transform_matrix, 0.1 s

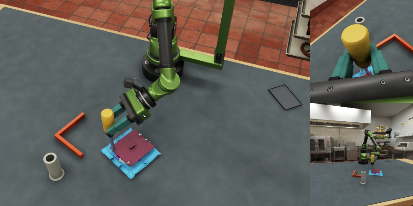R 443 -16 161, 62 -63 -47, -71 -70 1, 37. Camera 990 333 993, -61 -23 -76, -35 94 0
matrix: 0.331 -0.712 0.620 0.443 -0.328 -0.702 -0.632 -0.016 0.885 0.006 -0.466 0.161; gripper: 0.037

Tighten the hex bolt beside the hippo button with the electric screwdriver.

matrix: 0.335 -0.710 0.620 0.443 -0.333 -0.705 -0.627 -0.017 0.882 0.004 -0.472 0.155; gripper: 0.027
